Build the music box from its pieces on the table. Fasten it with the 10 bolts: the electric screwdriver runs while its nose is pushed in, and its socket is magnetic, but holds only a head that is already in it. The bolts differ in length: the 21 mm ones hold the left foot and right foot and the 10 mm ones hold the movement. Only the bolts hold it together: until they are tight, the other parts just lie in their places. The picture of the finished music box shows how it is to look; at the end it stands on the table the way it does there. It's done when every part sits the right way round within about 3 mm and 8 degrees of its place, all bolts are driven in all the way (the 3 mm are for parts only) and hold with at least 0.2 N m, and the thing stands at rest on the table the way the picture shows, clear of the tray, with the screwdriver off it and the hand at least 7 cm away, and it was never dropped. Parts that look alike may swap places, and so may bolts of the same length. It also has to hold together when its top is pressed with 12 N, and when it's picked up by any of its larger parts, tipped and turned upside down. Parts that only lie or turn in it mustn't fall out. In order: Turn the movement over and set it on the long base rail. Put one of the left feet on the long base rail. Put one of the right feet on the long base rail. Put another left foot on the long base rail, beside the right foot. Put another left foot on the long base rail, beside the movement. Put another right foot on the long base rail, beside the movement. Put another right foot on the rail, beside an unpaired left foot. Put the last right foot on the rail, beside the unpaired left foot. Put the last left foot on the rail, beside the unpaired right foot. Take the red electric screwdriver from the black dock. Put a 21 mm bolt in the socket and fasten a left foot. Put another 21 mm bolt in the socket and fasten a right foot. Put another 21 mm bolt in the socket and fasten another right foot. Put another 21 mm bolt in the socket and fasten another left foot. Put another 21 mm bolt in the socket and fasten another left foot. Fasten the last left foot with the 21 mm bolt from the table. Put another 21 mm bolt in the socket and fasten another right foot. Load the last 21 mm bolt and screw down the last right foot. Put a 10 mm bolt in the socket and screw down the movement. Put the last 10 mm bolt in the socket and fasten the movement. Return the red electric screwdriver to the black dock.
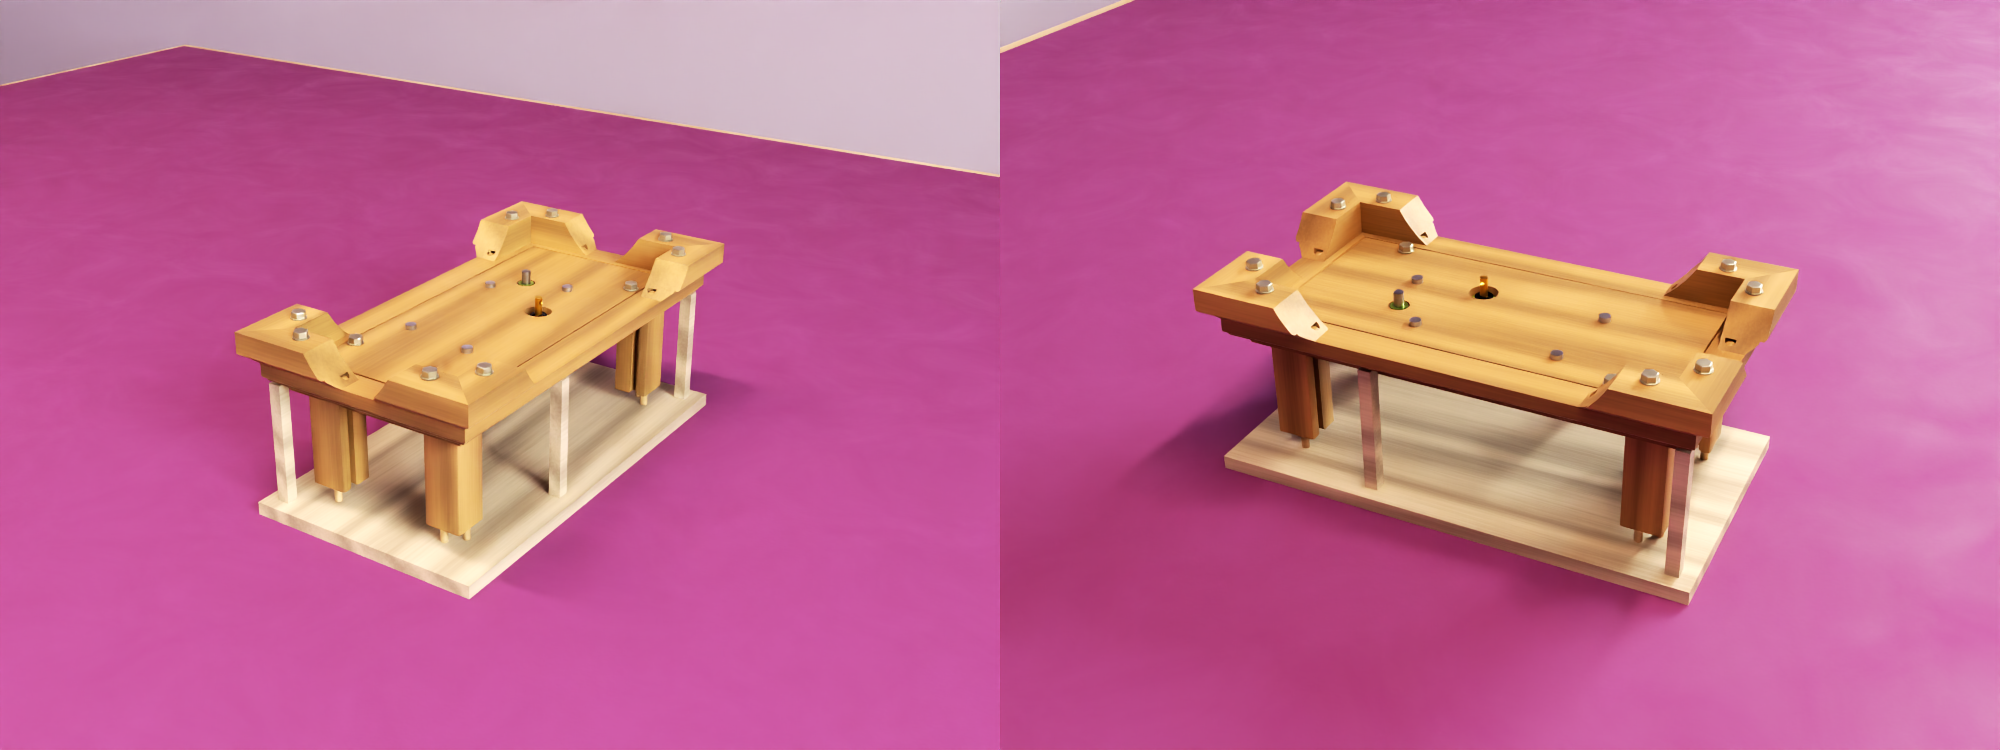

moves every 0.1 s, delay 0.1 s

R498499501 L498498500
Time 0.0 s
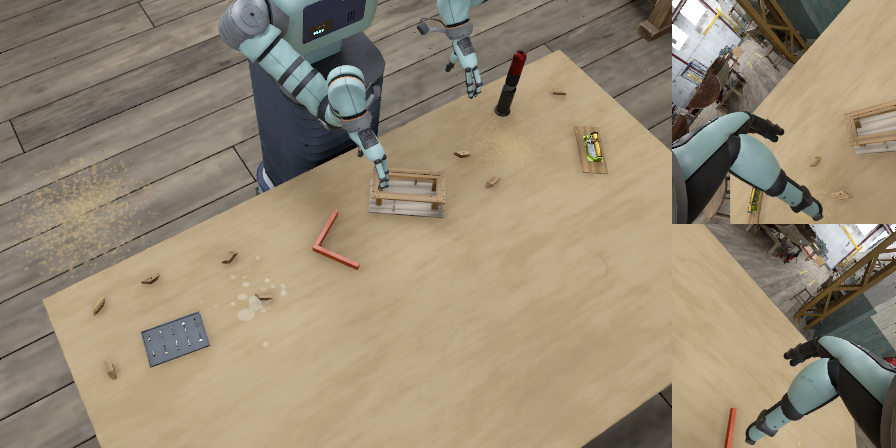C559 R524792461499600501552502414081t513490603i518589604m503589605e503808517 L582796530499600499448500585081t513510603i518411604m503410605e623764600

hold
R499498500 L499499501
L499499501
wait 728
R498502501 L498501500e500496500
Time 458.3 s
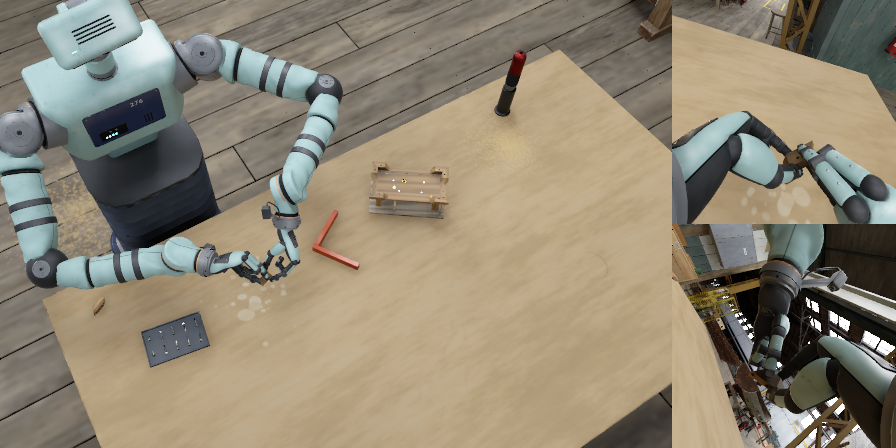C559 R462831412575553462561422511003t513527604i513549605m506538553e342823415 L466833415434557451426461555005t513473605i513449606m506463555e497796522

Lm500500498
hold
Lm500499498
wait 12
Ri502490496
hold
Rt501509497
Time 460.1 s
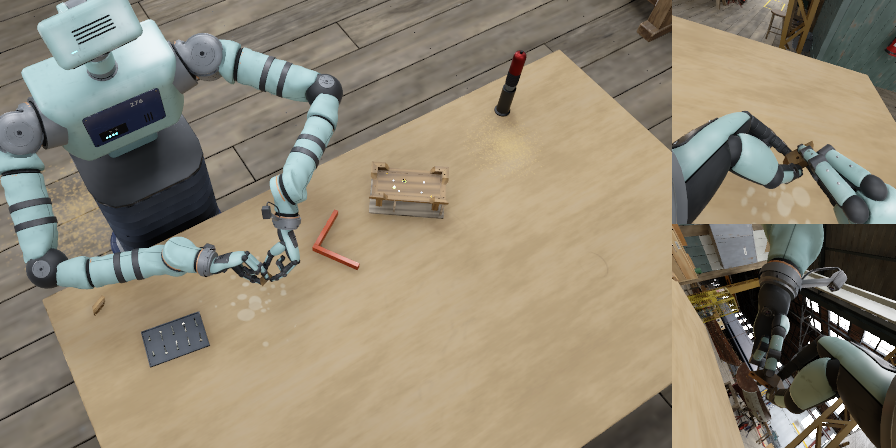C559 R462831412575553462561422511003t513527604i513548605m506538553e342823415 L466833415434557451426461555005t513473605i513449606m506462553e497796522

hold
hold
Rt501510497
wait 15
Rt502510497
hold
hold
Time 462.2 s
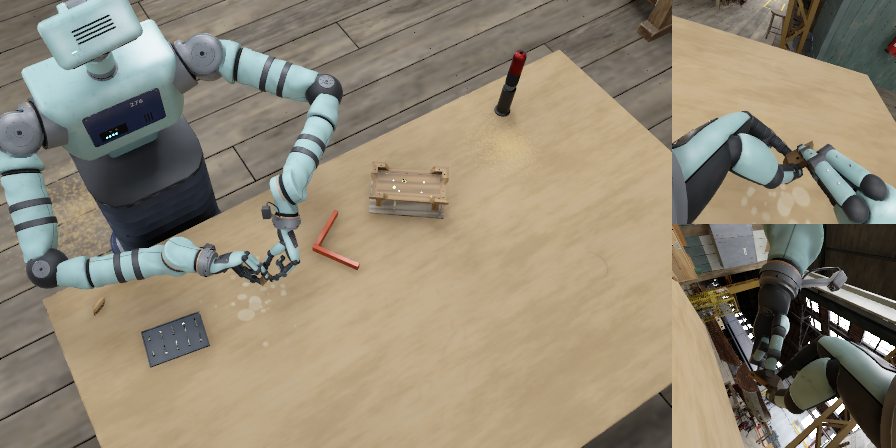C559 R462831412575553462561422511003t513527604i514548605m506538553e342823415 L466833415434557451426461555005t513473605i513449606m506462553e497796522

Ri501491497 Lt502488496
hold
hold
Rt501506498i501494498
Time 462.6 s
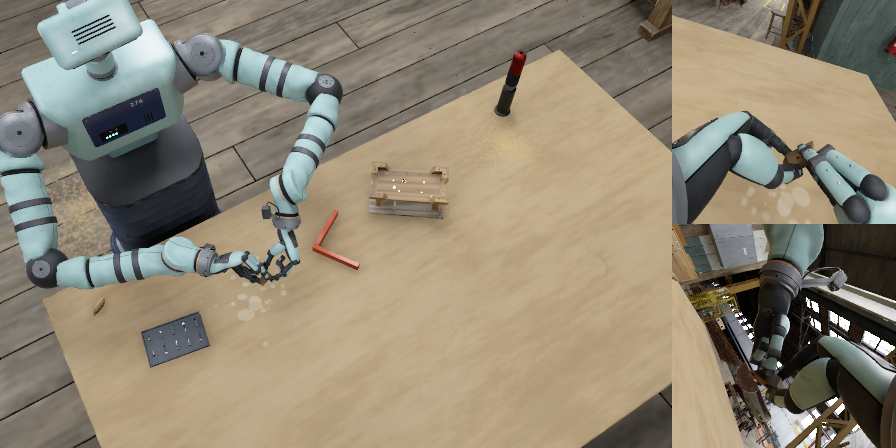C559 R462831412575553462561422511003t513527604i513549605m506538553e342823415 L466833416434557451426461555005t513473604i513449606m506462553e497796522

Rt500501500i500499500
Rt500499500i500501500
Rt500498500i500501500
Rt500498500i500502500
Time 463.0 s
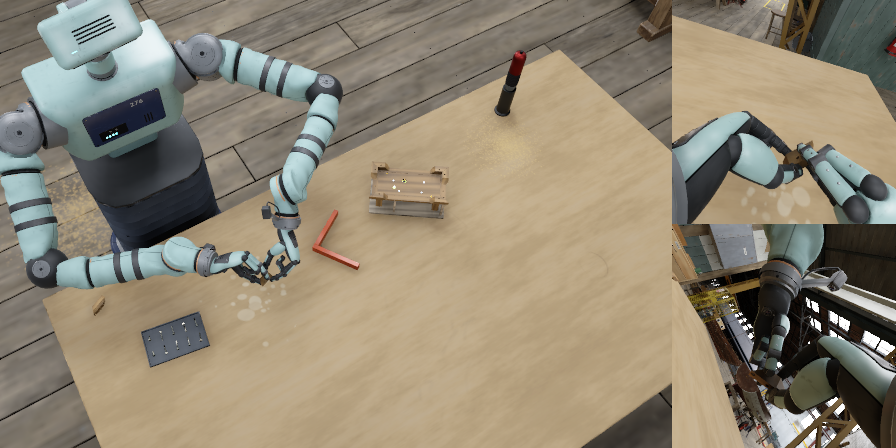C559 R462831412575553462561422511006t513526604i513550606m506538553e342823415 L466833415434557451426461555005t513473604i513449606m506462553e497796522

Rt500498500i500502500
Rt500494500i500508500m500499502
Rt500495500m500500504
Rm500498505
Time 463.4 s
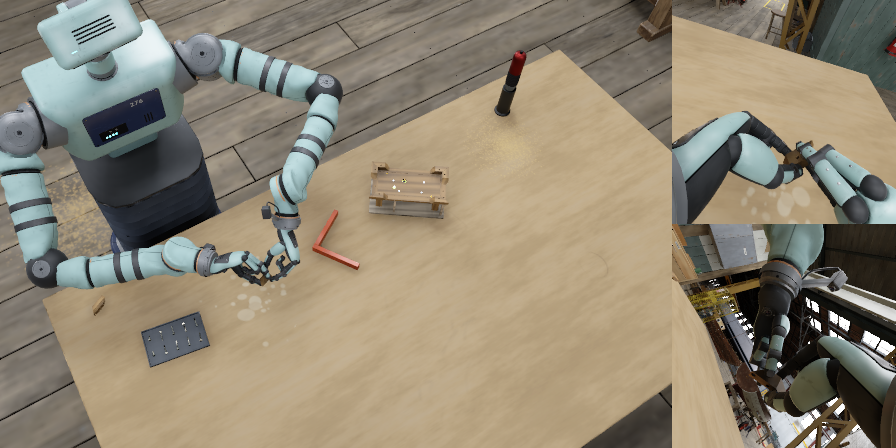C559 R462831412575553462561422511012t513522604i513555606m506537554e342823415 L466833415434556451426461555005t513473604i513449606m506462553e497796522

Rm500500505
R496496502m500500505
R490492505m500501504
R484489507499499501500 L501496503500500499500t501488496
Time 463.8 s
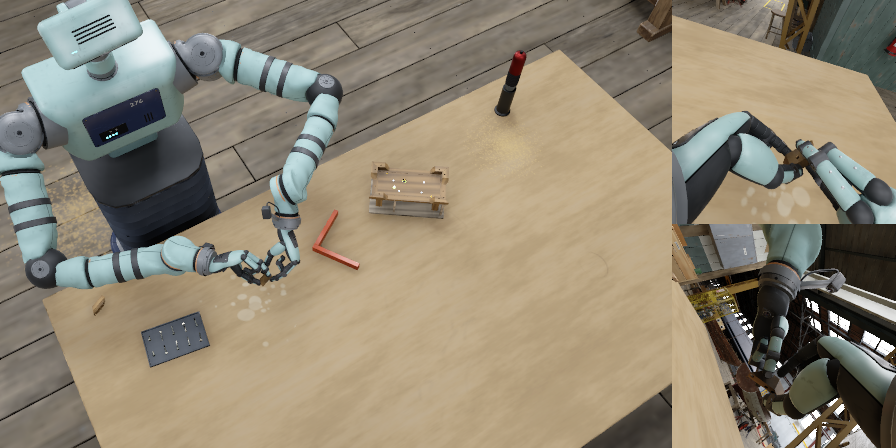C559 R461830412575553461561422511016t513520604i513559606m506536560e341823415 L466833415434556451426461555005t513473604i513449606m506462553e497796522

R481488508498496502500 L507491508500499498500
R480489507497491503500 L517488514501498497500
R479491506495487505500 L528488523503497496500
R478493504494485507500i499501500 L537489528503496495500
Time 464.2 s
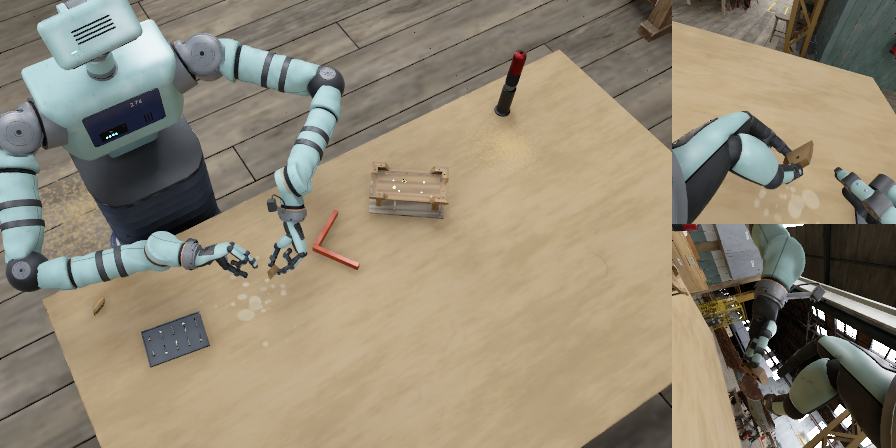C559 R453826415577555466563425520016t513520604i513559606m506537562e334817410 L472830420437559450423463553005t513473604i513449606m506462553e498793526

R478496503493484508500 L541491530503495494500
R477498502493483508500i500501500 L542492530504495494500
R475498500494483507500 L541494529504495494500
R474498500494483507500 L541496529503496494500
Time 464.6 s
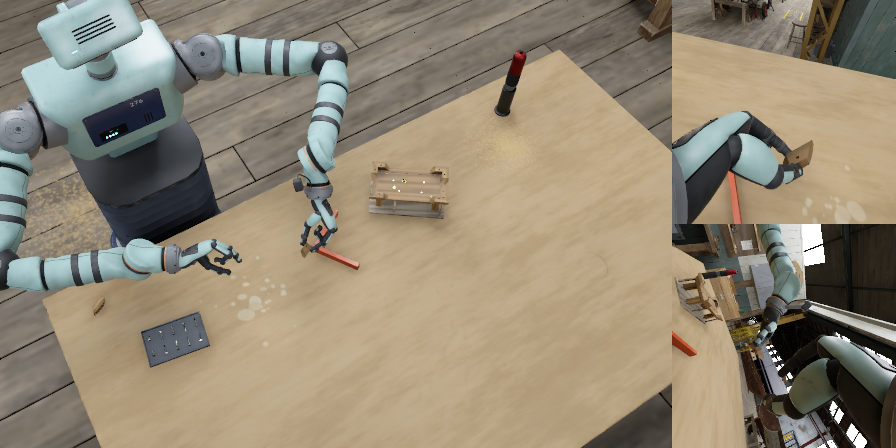C559 R444825417577560478563435543016t513519604i513560606m506537562e325804405 L491827433446567449417467545005t513473604i513449606m506462553e500786539

R474500500493483508500 L542497527503496495500
R474501500493484508500t500499501 L544498527503496495500t500488497
R473502500494484508500 L543499528503496495500
R473502499494483508500e489489500 L542500529503495494500
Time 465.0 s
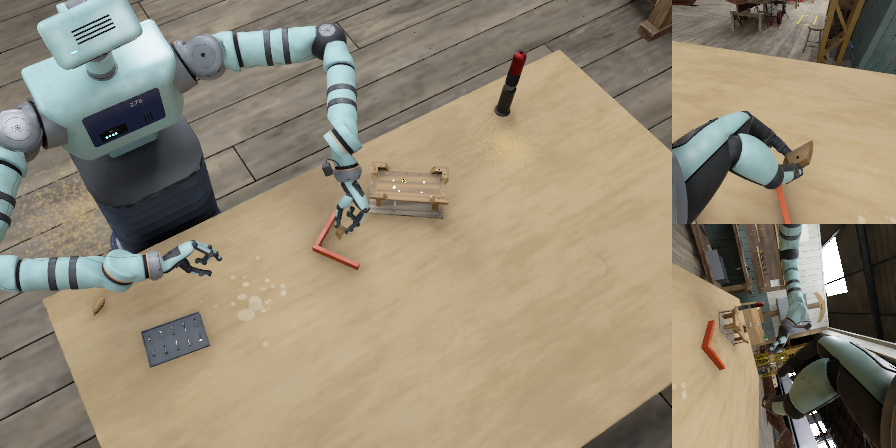C559 R432826417573567490557447563017t513519605i513560606m506537562e317796403 L511826445455573449412472538005t513473604i513449606m506462553e499781549

R472502499493483508500 L542501528503495494500t501488496
R472503499493484508500 L542502529503496495500
R472504499494484508500 L541504530503496495500
R472504500494483508500 L542504531503495494500
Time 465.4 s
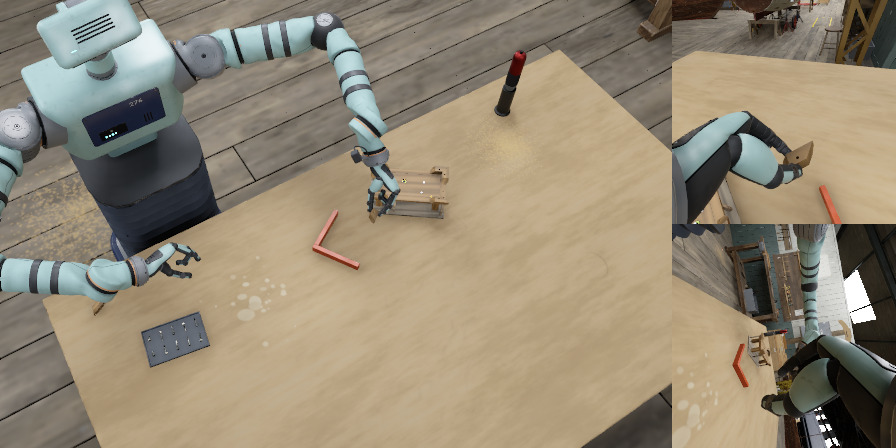C559 R420828417566575500545461580018t513518605i513560606m506537562e312790403 L531828457464578449408478531005t513473604i513449606m506462553e498778555

R472505500493483508500 L541504530503495494500
R472506499493484508500 L540504529504495494500
R472505498494484508500 L541504528504495494500
R473505498494483508500 L542506528503495494500
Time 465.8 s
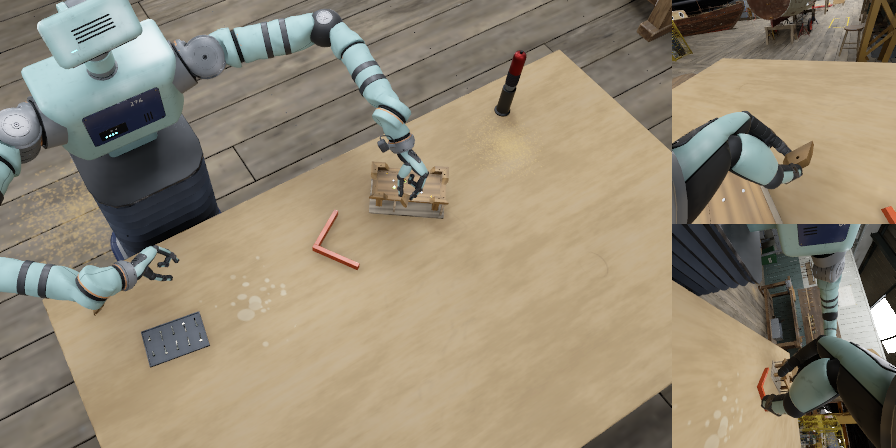C559 R408831417557582507527474593018t513518605i513560606m506537562e309785404 L550831470474583451404484524005t513473604i513449606m506462553e497778558

R473504498493483508500 L542508527503495493500
R473505499493484508500i500501500 L541511526504495493500
R474506499493484508500 L538515525504494493500
R474507499493484508500 L532518521504494493500
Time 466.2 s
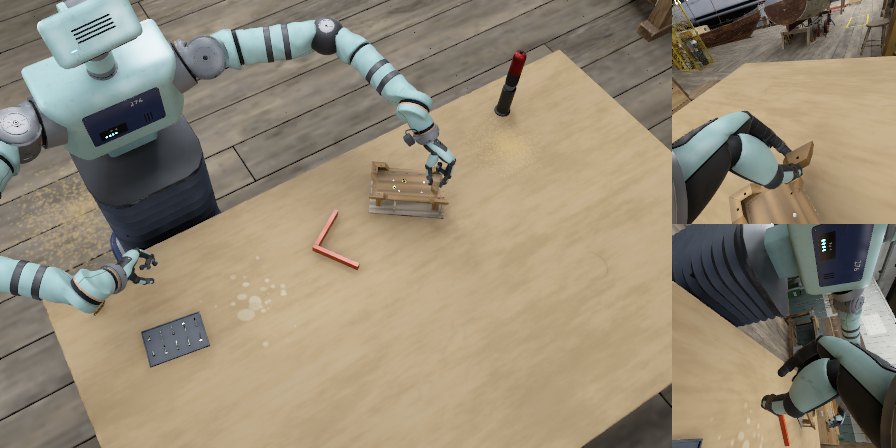C559 R396833417545589511506485599018t513518605i513560606m506537562e309780404 L570836482486588454402492516005t513473604i513449606m506462553e498782556

R474508499493484508500 L521521514503494493500
R475509498493483508500t500499500 L511522507502496494500
R475509498493483508500 L503519502502498497500
R475509498493484508500 L499513501501499499500
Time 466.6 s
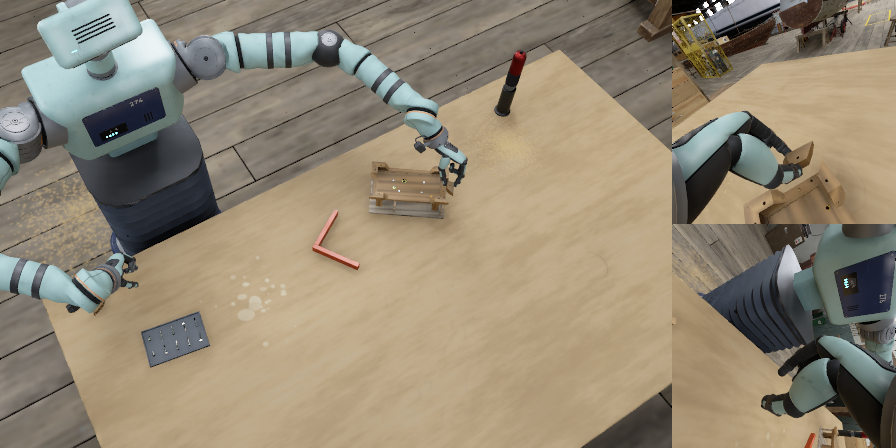C559 R385838416532594511482495598018t513518605i513561606m506537562e310777404 L579846488496590457400500509005t513473604i513449606m506462553e499788552

R475510499493484509500 L498505500
R476510499493484508500
R477510499493484508500
R477510500493484508500
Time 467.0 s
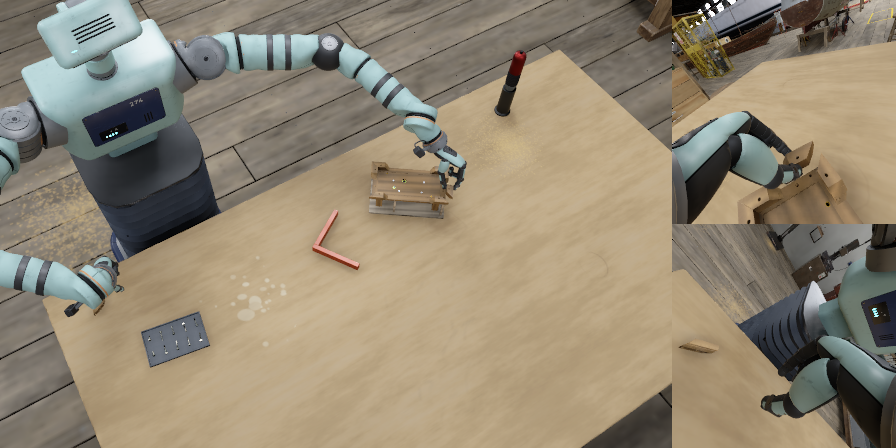C559 R375843415519598507460501592019t513518605i513561606m506537562e312774404 L579848488496590457400500509005t513473604i513449606m506462553e499791551

R477510500493484508500
R478510500493484508500
R480511500493484508500
R482512500493484508500
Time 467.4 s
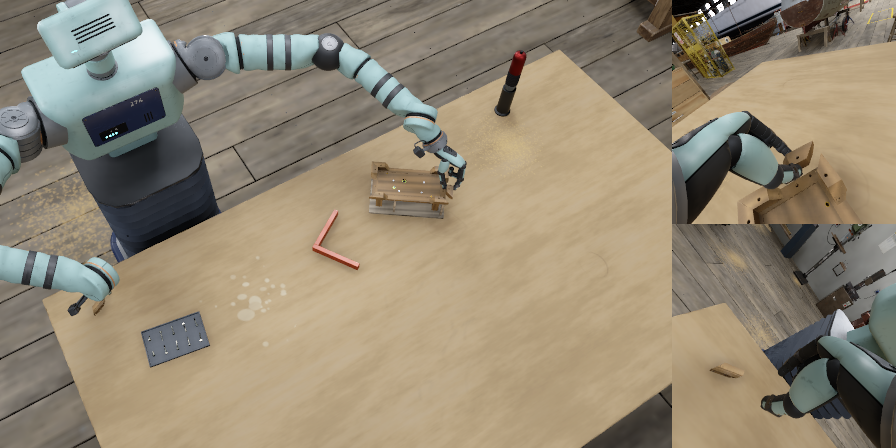C559 R365848415506600500438504579019t513518605i513561606m506537562e314772404 L579848488496590457400500509005t513473604i513449606m506462553e499791551

R484513500493484507500
R487514500493484507500
R490514500493484507500
R493514500494486506500
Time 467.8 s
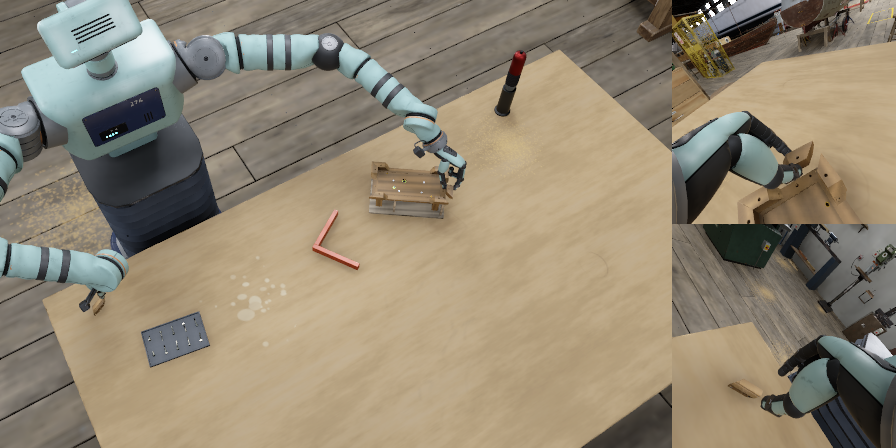C559 R359854415497599490420503561019t513518605i513561606m506537562e319771403 L579848488496590457400500509005t513473604i513449606m506462553e499791551

R496514500496491504500
R497512500498496502500
R498506500499499501500
hold
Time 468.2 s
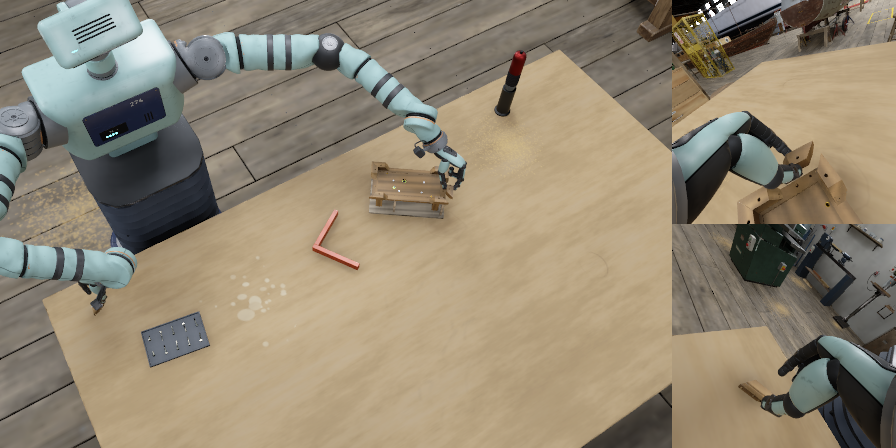C559 R358860414492598484414501551019t513518605i513561606m506537562e325774403 L579848488496590457400500509005t513473604i513449606m506462553e499791551

hold
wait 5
Lt502488496
hold
Li502511497
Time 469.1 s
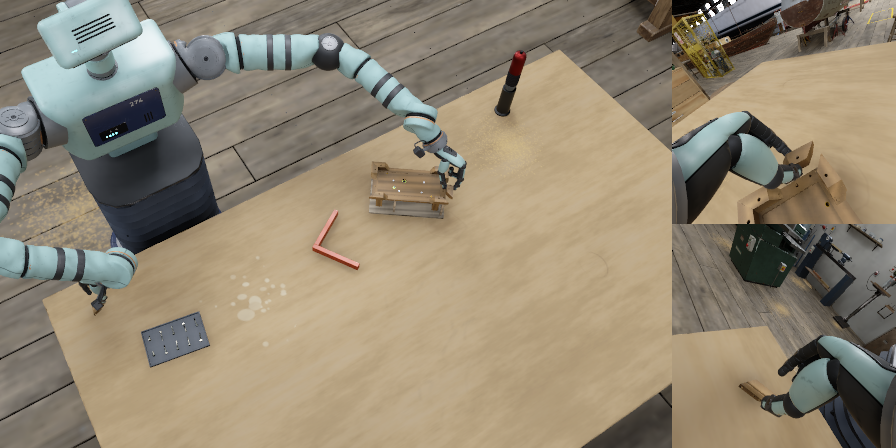C559 R358860414492598484414501551019t513518605i513561606m506537562e326774403 L579848488496590457400500509005t513473604i513449606m506462553e499791551

hold
Li502512496
hold
hold
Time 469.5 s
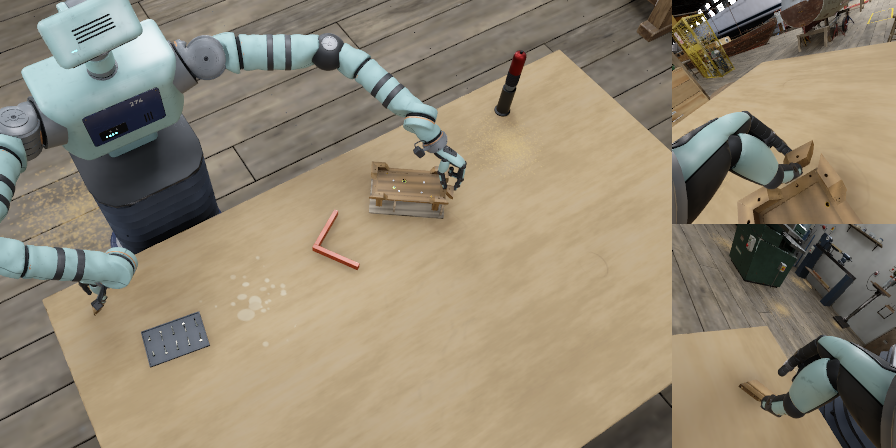C559 R358860414492598484414501551019t513518605i513561606m506537562e326774403 L579848488496590457400500509005t513472604i513448606m506462553e499791551

Lt501489497
hold
hold
hold
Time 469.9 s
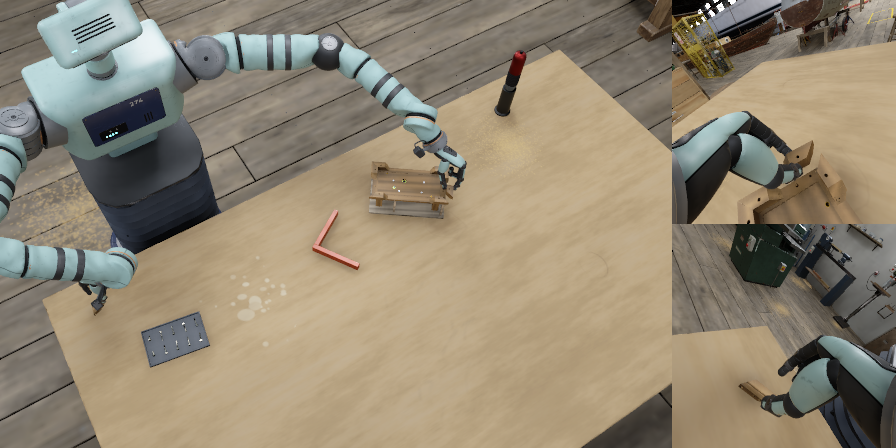C559 R358860414492598484414501551019t513518605i513561606m506537562e326774403 L579848488496590457400500509005t513473604i513449606m506462553e499791551

hold
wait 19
L498499501500499499500
L495502501501497497500
L493505500500497496500
